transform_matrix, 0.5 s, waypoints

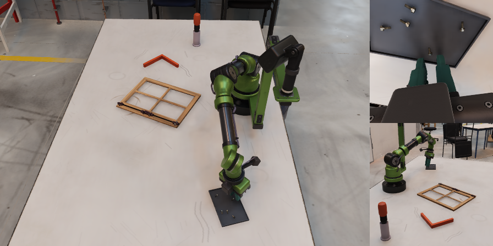R 72 520 29, -16 -16 -98, 70 -71 0, 18. Camera 219 1229 1043, 3 -72 -69, -100 -4 -1
matrix: 0.693 0.704 -0.156 0.072 0.686 -0.711 -0.158 0.520 -0.222 0.002 -0.975 0.029; gripper: 0.018

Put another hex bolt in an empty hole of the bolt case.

matrix: 0.696 0.701 -0.157 0.072 0.683 -0.713 -0.158 0.519 -0.223 0.003 -0.975 0.020; gripper: 0.011
